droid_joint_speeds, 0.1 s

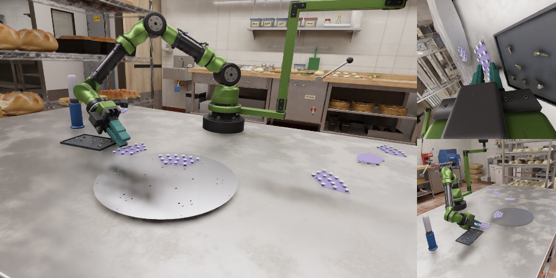R joints 49 56 3 83 11 97 -85, 379 -185 22, 17 80 -57, -12 -56 -82, 16. Camera 933 319 263, -88 -36 -30, -39 92 5

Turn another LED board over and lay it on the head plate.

[-0.33, -0.39, -0.22, 0.35, 0.15, -0.66, 0.40, 0.74]
